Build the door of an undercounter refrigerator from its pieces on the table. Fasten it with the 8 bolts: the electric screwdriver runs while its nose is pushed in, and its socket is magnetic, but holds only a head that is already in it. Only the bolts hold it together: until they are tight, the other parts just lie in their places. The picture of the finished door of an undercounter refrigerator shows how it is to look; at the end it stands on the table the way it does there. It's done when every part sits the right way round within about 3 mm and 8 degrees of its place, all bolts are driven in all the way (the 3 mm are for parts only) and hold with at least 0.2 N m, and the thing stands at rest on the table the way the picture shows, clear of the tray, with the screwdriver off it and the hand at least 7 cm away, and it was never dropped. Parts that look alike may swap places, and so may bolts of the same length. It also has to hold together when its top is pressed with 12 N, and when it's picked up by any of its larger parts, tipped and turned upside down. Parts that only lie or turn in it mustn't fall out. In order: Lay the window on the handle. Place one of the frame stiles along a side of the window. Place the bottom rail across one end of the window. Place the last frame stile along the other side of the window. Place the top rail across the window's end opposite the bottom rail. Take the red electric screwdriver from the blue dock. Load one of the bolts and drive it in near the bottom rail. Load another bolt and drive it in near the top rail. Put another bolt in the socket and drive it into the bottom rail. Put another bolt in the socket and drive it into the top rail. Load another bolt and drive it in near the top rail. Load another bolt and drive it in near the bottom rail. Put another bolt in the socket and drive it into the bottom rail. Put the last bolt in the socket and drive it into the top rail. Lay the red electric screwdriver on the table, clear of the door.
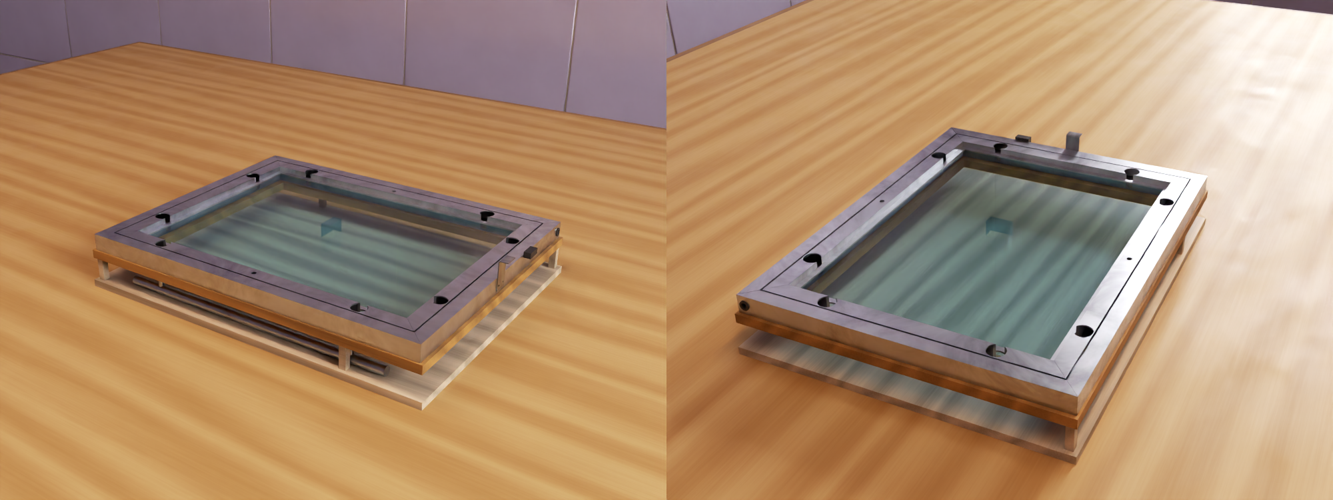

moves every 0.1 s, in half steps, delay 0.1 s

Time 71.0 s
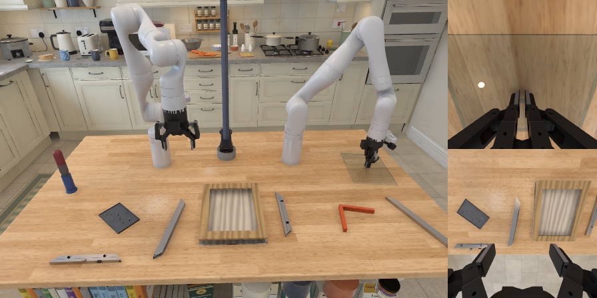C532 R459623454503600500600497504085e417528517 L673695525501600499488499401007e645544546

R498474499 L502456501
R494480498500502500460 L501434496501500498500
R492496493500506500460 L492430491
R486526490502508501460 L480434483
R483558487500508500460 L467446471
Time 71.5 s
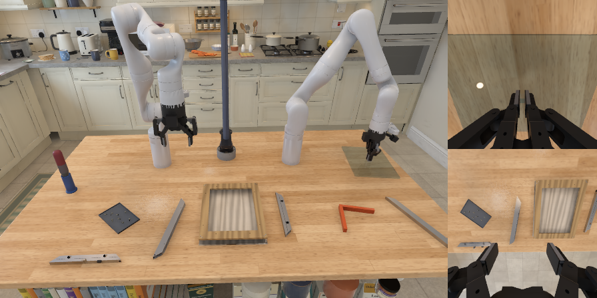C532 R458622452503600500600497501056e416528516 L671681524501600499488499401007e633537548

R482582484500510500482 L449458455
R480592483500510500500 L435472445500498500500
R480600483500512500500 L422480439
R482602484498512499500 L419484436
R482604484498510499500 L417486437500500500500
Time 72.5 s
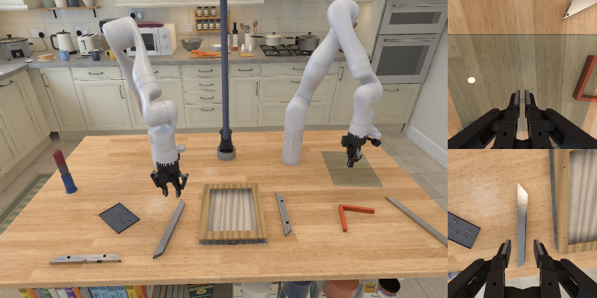C532 R449671445502600500599498484039e416539491 L631672494501600499492499400007e610529534

R499544498 L410490444
R501526498 L410490444500500500500
R498516499 L407490449
L405490448499500502500
L404492452499500502500
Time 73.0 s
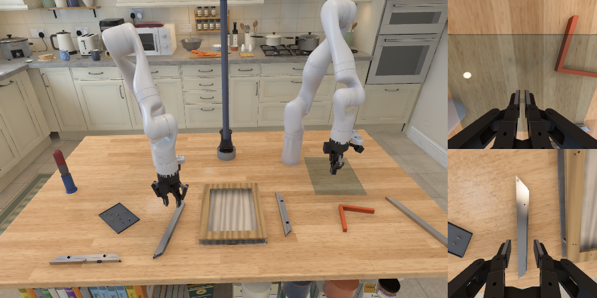C532 R449678445503600500599497483039e417542487 L607671479502600499493499400007e604529526

L406492453499498502500
L404492452
L403492456
L401494460498500501500
L403494462
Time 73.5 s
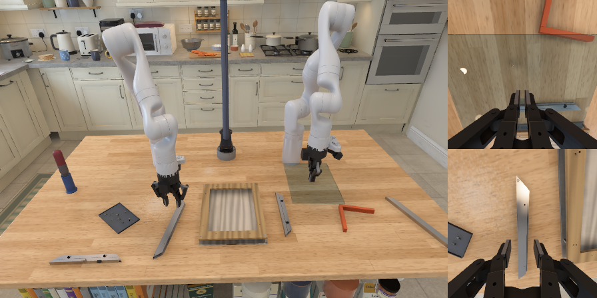C532 R449678444503600499599497483039e417541487 L581671468501600499495499400007e597531514

L400494464499498502500
L400494466
L397496467
L398498471
L396500471499498502500
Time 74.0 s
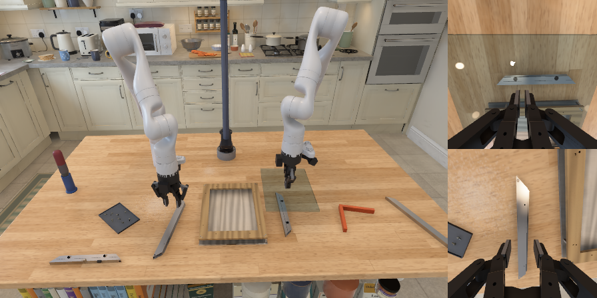C532 R449678444503600499599497483039e417541487 L555671459501600499497499400007e587535501

L397500475
L396500479
L394500485498500501500
L393500487
L397502488498498501500
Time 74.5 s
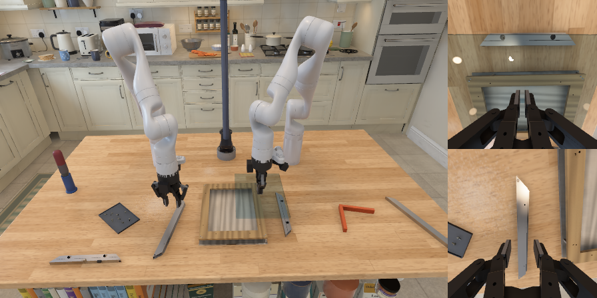C532 R449678444503600499599497483039e417541487 L527673454501600499499499400007e572541491

L405504490
L416512494
L432516496499500502500
L455518497
L476516497
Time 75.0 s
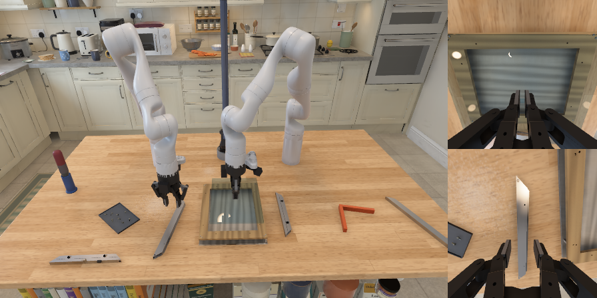C532 R449678444503600499599497483039e417541487 L507677452500600499500499400007e558548485

L490514497500500500500
L496508499
hold
hold
hold
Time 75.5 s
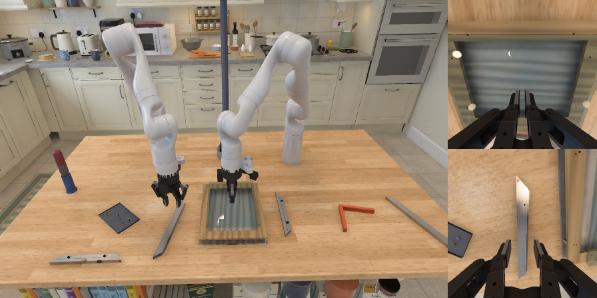C532 R449678444503600499599497483039e417541487 L506680452501600499500499400007e556550483

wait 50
L499496502
L499500502
L499504502
L500510500
L500514500500498500500
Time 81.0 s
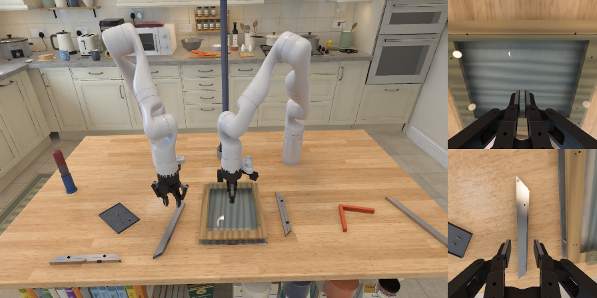C532 R449678444503600499599497483039e417541487 L506682452501600499500499400007e556551483

L498514499
L498512501
L500508500
L502506501
hold
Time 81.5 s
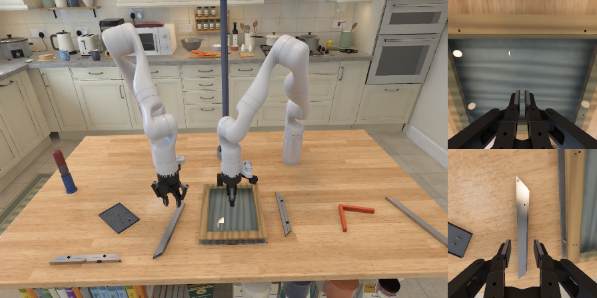C532 R449678444503600499599497483039e417541487 L506686452501600499501499400007e554553481

L500498500
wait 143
R500502500
R500512500
R499528502
R500546500
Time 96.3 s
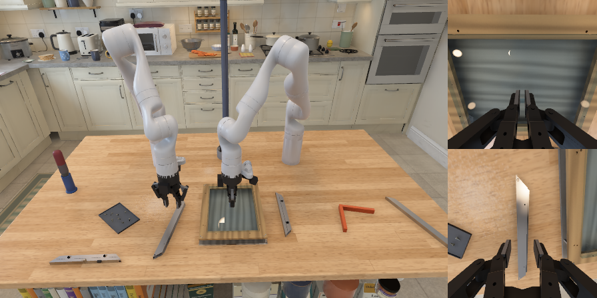C532 R449681445503600500599497483039e418543485 L506686452501600499501499400007e554553481

R498556499
R498556499
R500546500
R502530501e515514484
R499520502500500500500
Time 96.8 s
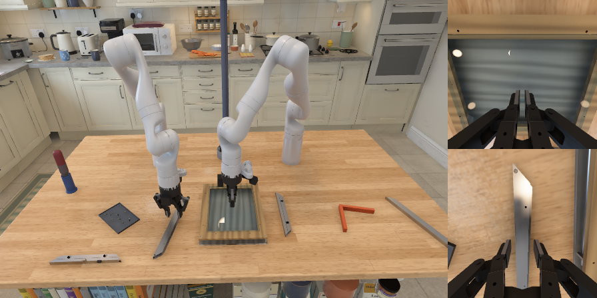C532 R449694445503600500599497483039e421549477 L506686452501600499501499400007e554553481

R500510500
R500508500
R500504500
hold
hold
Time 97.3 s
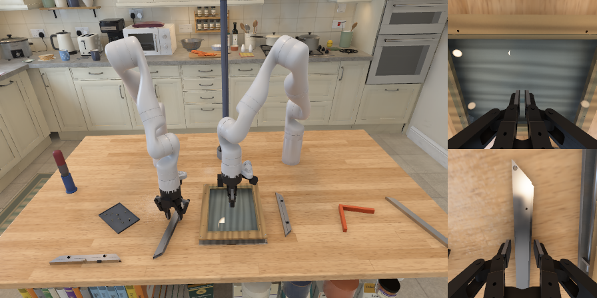C532 R449695445503600500599497483039e421550476 L506686452501600499501499400007e554553481

R500500500500500500461
hold
hold
hold
hold
hold
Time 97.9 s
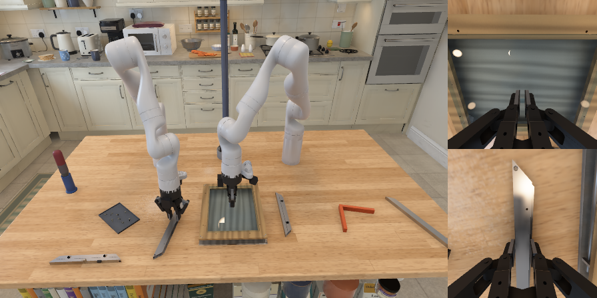C532 R449695445503600500599497483023e421550476 L506686452501600499501499400007e554553481

hold
hold
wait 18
R500492500 L500496500500500500500
R500484500 L500500500500500500523
R501468498
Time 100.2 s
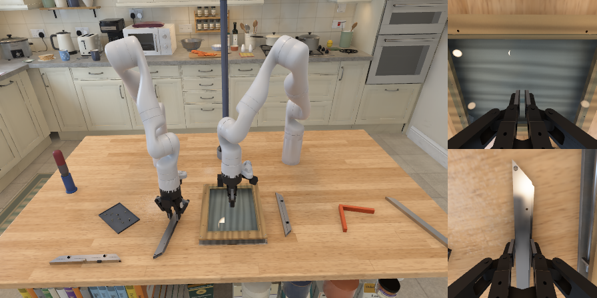C532 R449694445503600500599497483023e421549477 L506686452501600499501499400007e554553481

R500456500
R502440499502504499500
R506436502508508500500 L502500501
R512434502515516500500 L500492500
R518440503523524501500e504500501 L500482500
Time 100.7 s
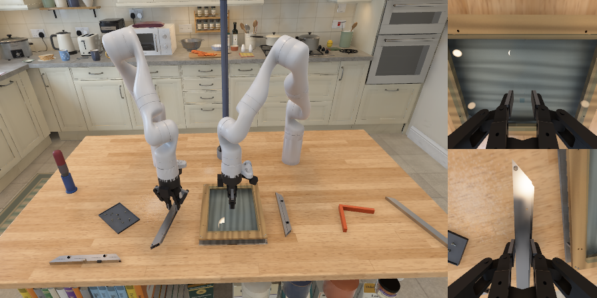C532 R450679445503600504597498477023e418543484 L506686452501600499501499400030e554552481

R527446502530532499500 L500470500499500502500
R532454504535536496500e512524466 L504462501501498502506
R534458506539540495500 L506450500505496512500
R534456504542544494500 L511440497506494521500
R536458505542544492500 L520440498510492530500
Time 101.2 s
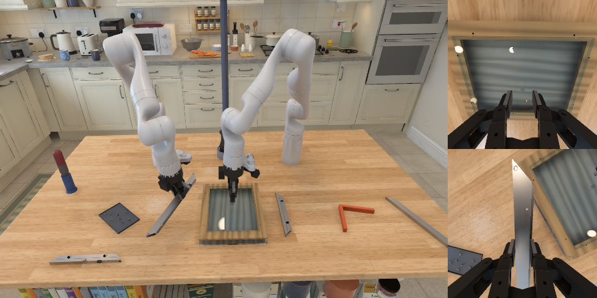C532 R458665446512594531584507447023e419549477 L507675452493600501504501400036e564547485

R534460504539542489500 L518444501511490539500
R532464504537538488500 L523448499511488545500
R531466501533536487500 L523452499513488548500
R530468503531534486500 L523458499513488546500
R529468502529534486500 L523460499515488546500
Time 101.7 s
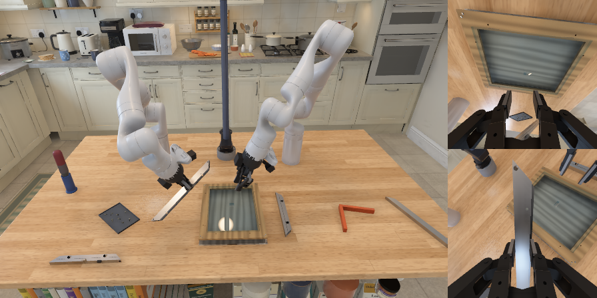C532 R467655446535579550564520425023e414557469 L513661452457590507511513401036e596544487

R531468501529536481500 L523460499514488550500
R531468501529536480500 L526458495515486553500
R534464504530540478500 L528456498516486557500
R539460503531544474500 L532452497517484562500
R541458502530548469500 L534450498518484566500
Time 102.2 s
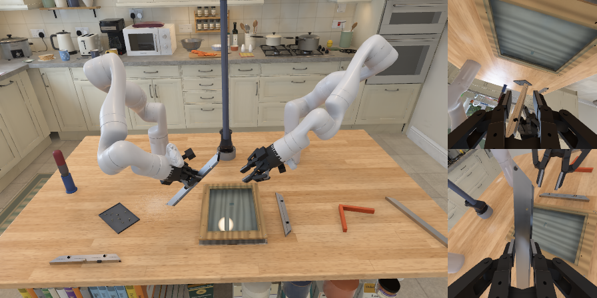C532 R475646447565556551540532414023e404560467 L520650452420559508513531406036e636562485

R542458500529550465500 L537450496519482568500
R542458498526550464500 L533456495516484565500
R540460498521550465500 L522462496514486557500
R540464498519548464500 L509468497511490545500
R540466498515546465500e421522514 L501476498509492534500
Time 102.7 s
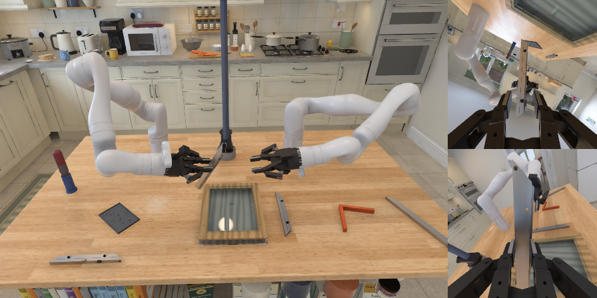C532 R487635446594522525514543411023e388561471 L526640451401512501505547412036e668605489

R542470498511542470500e420534507 L494486498506494523500
R544476501508534475500 L489494501503498511500
R541486502505524483500 L492500500503498505500
R537492503505514491500 L494500500501500502500
R530496503
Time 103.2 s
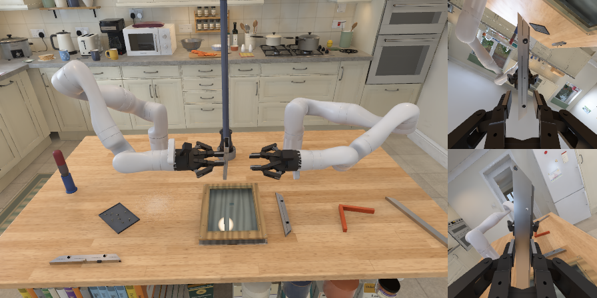C532 R497630446600502500499548412023e377568470 L524638451400501498502550414036e670618488

R524498503500502500500 L500500500
R515502500
hold
L500500500
hold
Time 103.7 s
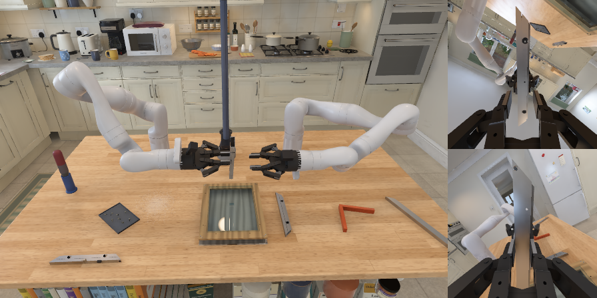C532 R501629446600502499498548412023e379568469 L524638451400501498502550414036e670618488

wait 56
L492500500
L481500501
L464498502
L452498498499500502500
L449498501499502502500
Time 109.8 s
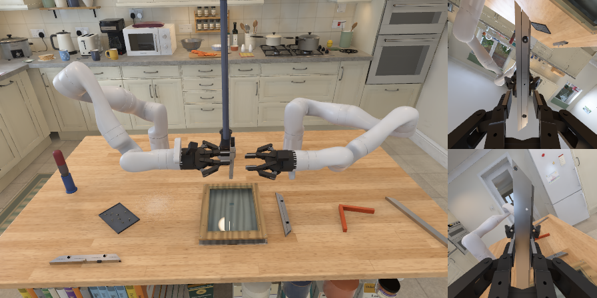C532 R501629446600502499498548412023e379568469 L518638451400500499501550413036e667620482

L458500500
L468500501
L479500500
L487500500
L492500500
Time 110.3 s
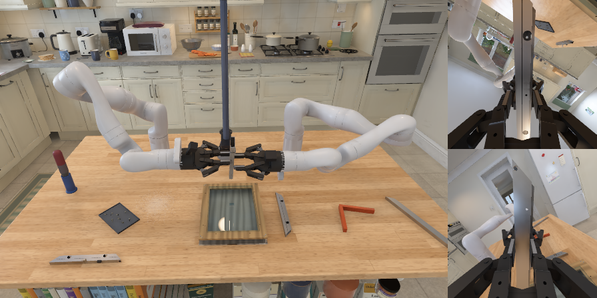C532 R501629446600502499498548412023e379568469 L510638451400500499501550413036e662624476

hold
L498500499
L498500499500500500463
hold
L500500500
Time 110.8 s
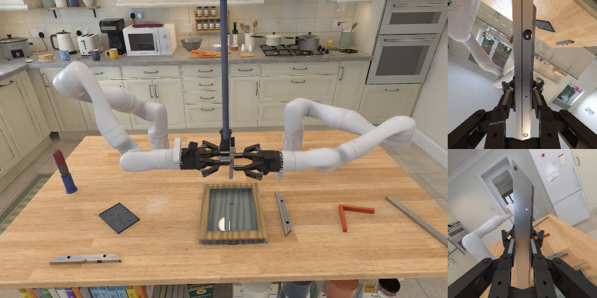C532 R501629446600502499498548412023e379568469 L509638451400500499501550413033e662624476

hold
hold
hold
hold
hold
hold
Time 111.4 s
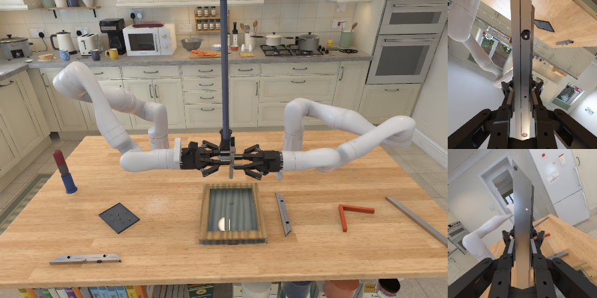C532 R500630446600501500499548412023e379568468 L509638451400501498502550414022e662624476

hold
hold
hold
hold
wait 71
R500500500501500498521
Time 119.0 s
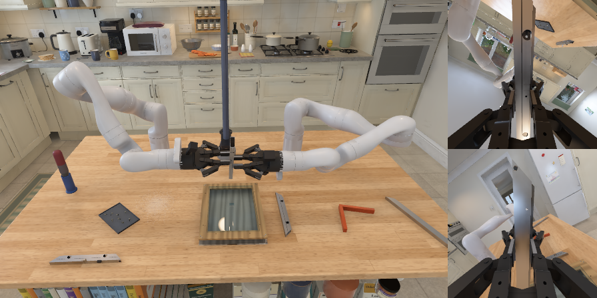C532 R501629446600502499498548412023e379568469 L509638451400500499501550414023e662624476

hold
hold
hold
hold
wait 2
R494500500
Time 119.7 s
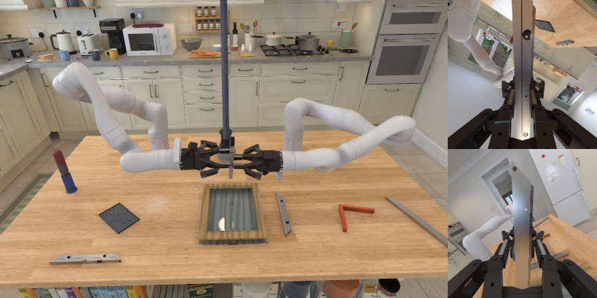C532 R501629446600501499499548412044e379569468 L509638451400500499501550413023e662624476

R485500500
R471500498 L504500499
R459500498 L510502501496502499500
R441502495499498504500 L516504501491508495500
R428504491497498510492 L520508502486516492500
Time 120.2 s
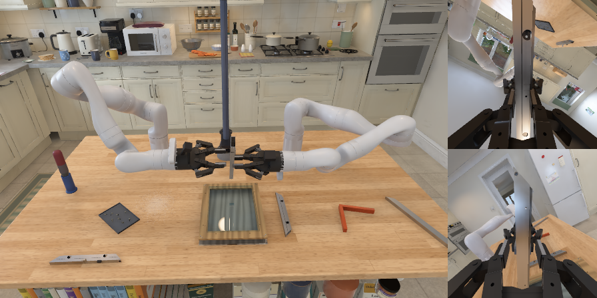C532 R493630446600501499498548412044e374567472 L511638451400501500500549413023e662622477

R419510484495496515500 L523512501477524487500
R415516478494492521500 L524518505470530483500
R411520471491490529500 L524520505465536479500
R407526463490490534500 L523524507461540476500
R404530458488488538500 L524526505458542475500
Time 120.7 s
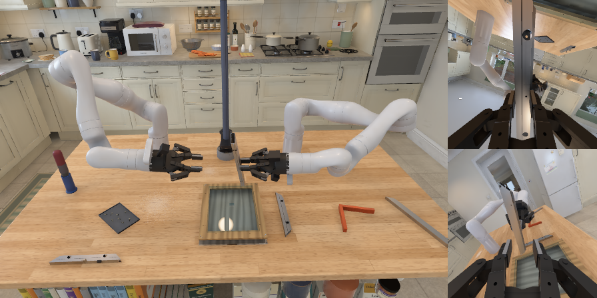C532 R472633441598520503494542409036e373558482 L517642451404518522483527405023e654601473

R404532457488488540500 L522526504456544474500
R406530457487488542500 L520528502456544472500
R404532458489488543500 L520528504458544473500
R404532458489486543500 L522530504458544475500
R404536457490488541500 L522532503456544474500
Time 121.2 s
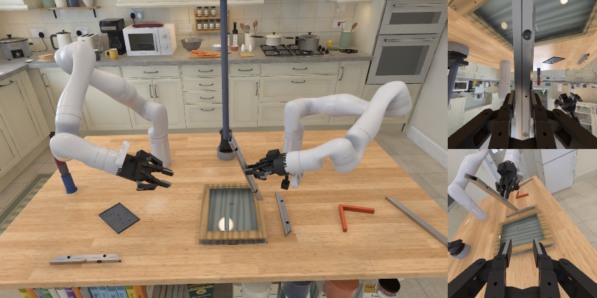C532 R447641430584553509491530405036e379553484 L523649452424550542451498413023e638586467

R404536457488488540500 L522532503456542474500
R403538456487488542500 L522532503456542472500
R404538457487488542500 L523532501456542472500
R404538457490488541500 L523534501456542474500
R402538458490488541500 L523534499458542475500
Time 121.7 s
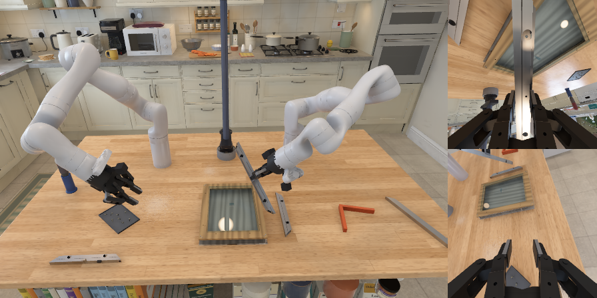C532 R422651419559580509492517402036e383555479 L529657452456581539420484442023e622571468

R404538457488488540500 L523534499458542475500
R407540455487488542500 L523534499456542474500
R404542457487488542500 L523536501458542475500
R406542457488490540500e530508478 L521536500461536478500
R406542457488490538500 L517538499466530481500
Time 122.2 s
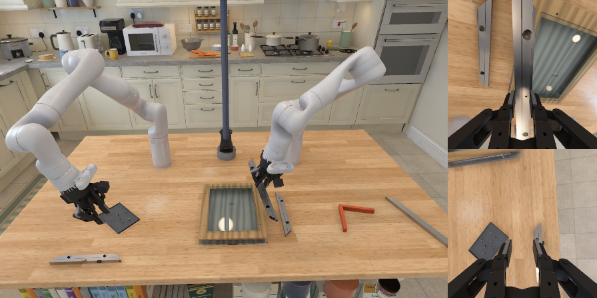C532 R396662409527596504499505400036e388558474 L534667452487598516402490482023e608559473

R420544461490490534500 L513536498475524486500
R432548469491492531500 L510534501484516491500
R453546477493494523500 L506528500491508495500
R471540485495496515500 L502520501
R486532492 L500510500
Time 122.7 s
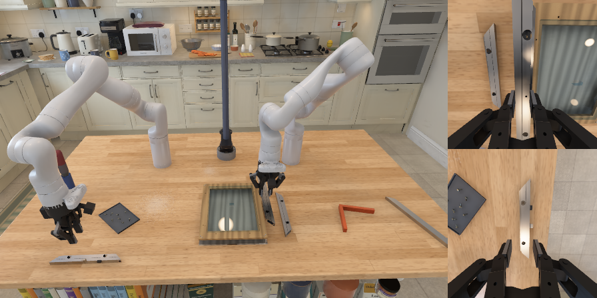C532 R378673401502600499505499400036e391562469 L537675452497600500400497499023e602556474

R497526497 L501506502500500500500
R498514499
hold
hold
hold
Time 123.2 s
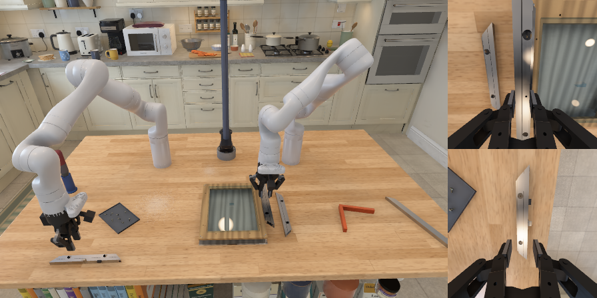C532 R378678400500600498505498400036e391563468 L537676452497600500400497499023e602556473

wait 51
L498504499
L494508500
L489518501
L485524500498500499500
L484530499
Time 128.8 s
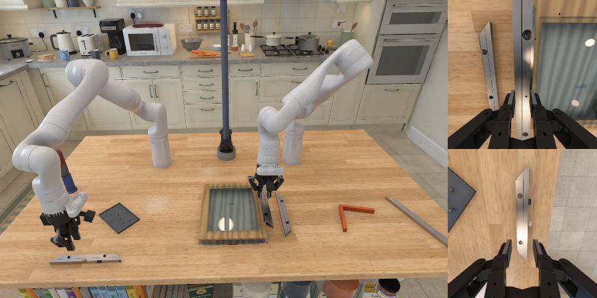C532 R378678400500600498505498400036e391563468 L535679452497600500400497499023e600558471

L484528499498500501500
L488524498
L494520500
L496514501
L498510501
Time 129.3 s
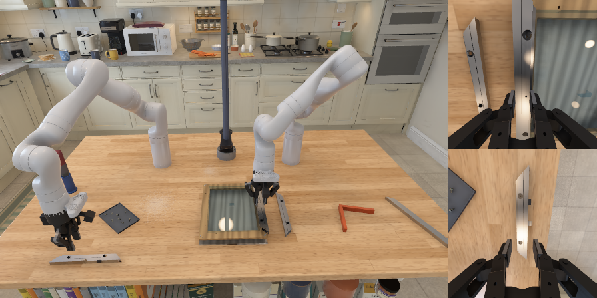C532 R378678400500600498505498400036e391563468 L532686452497600499400497499023e596561468

hold
L502504501
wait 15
L500502500
L498502499
L496502499
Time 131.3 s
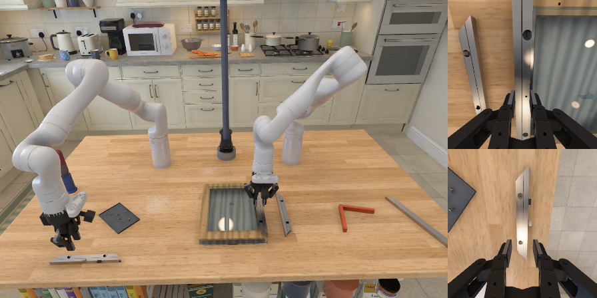C532 R378678400500600498505498400036e391563468 L532686452497600499400497499023e596561468

hold
L496504501
L496504501
L494504500
L496506501
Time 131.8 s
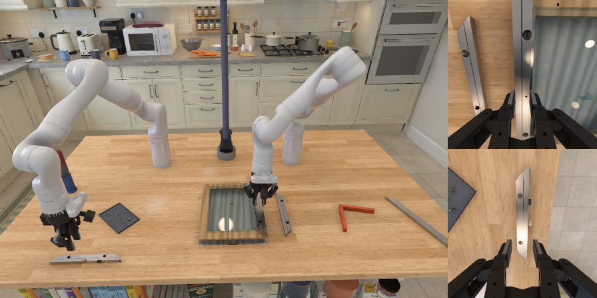C532 R378678400500600498505498400036e391563468 L532686452497600498400497499023e595561467

hold
L498508501
hold
L499508502
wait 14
L498508499
hold
L497506497
L497504497
L496504499
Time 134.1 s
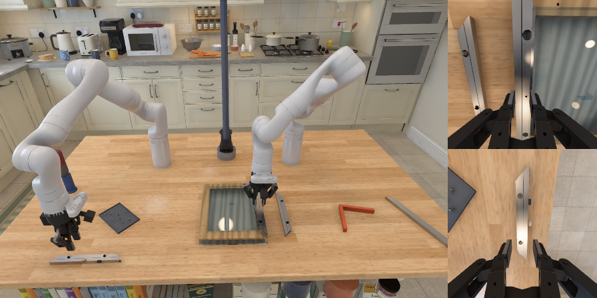C532 R378678400500600498505498400036e391563468 L532686452497600498400497499023e595561467

hold
L495504503
hold
L496504505
L496506505
L497508503
L498510501
L499510502
L499510502
hold
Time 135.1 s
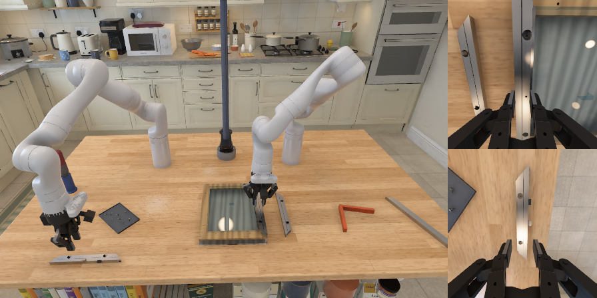C532 R378678400500600498505498400036e391563468 L532687452497600498400497499023e595561468

hold
L500508500
hold
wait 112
R500504500
R500514500
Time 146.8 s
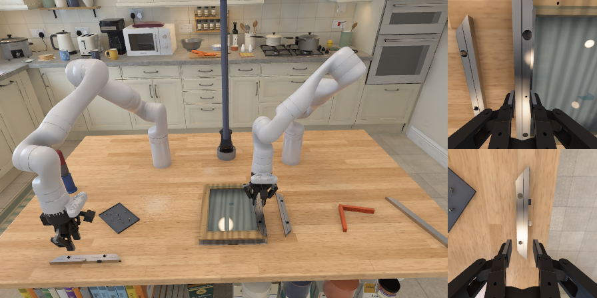C532 R378678400500600498505498400036e391563468 L532687452497600498400497499023e595561467

R500528500
R498546499
R498558499
R498558499
R498544499
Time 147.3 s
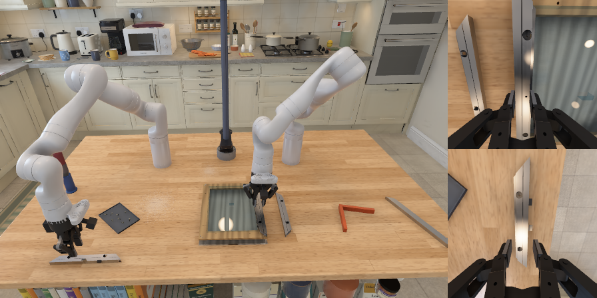C532 R377688400500600498505498400036e390568464 L531687452497600498400497499023e595561467

R498530499
R500520500
R500514500
R501506498
R502504501
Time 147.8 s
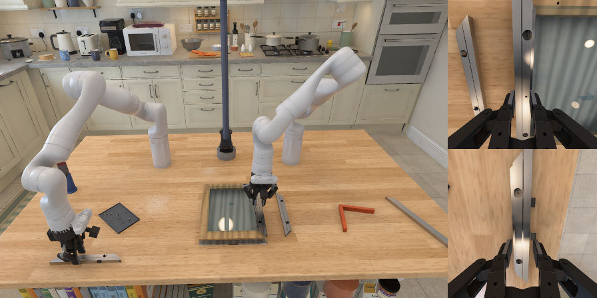C532 R377695400500600498505498400036e389571462 L531687452497600498400497499023e595561467

R500502500
hold
hold
R500500500500500500464
hold
hold
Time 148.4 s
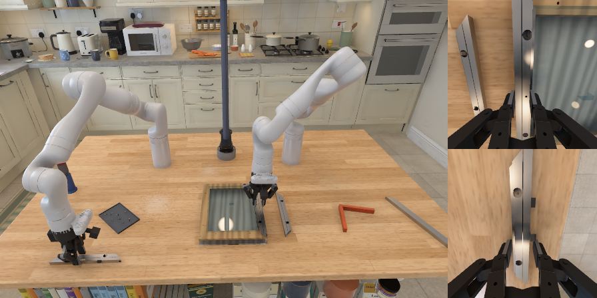C532 R377695400500600498505498400036e389571462 L531687452497600498400497499023e595561467

hold
hold
hold
hold
hold
hold
